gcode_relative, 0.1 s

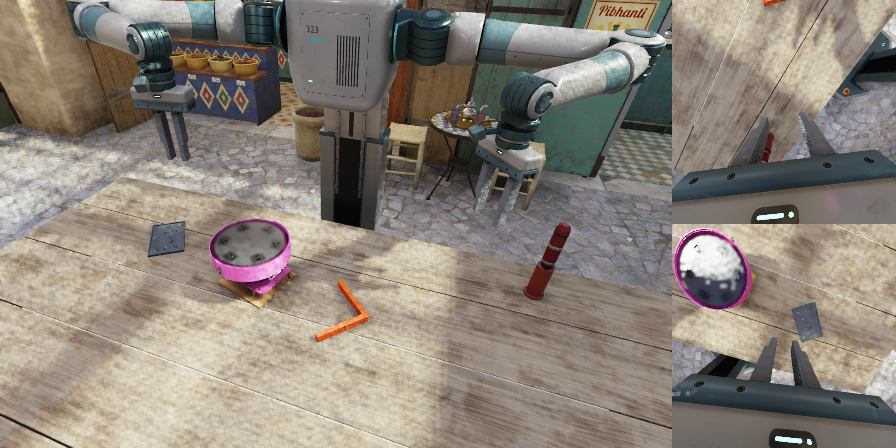R 451 -295 279, 0 0 -100, 17 -98 0, 27. L 367 458 232, -1 -1 -100, -75 -66 2, 56. Base. Camera 1132 358 698, -76 -26 -59, -33 94 2

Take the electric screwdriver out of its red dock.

T2 G91 G1 X-3.8 Y22.2 Z2.8 A0.1 B-0.4 C-5.8 S55.6
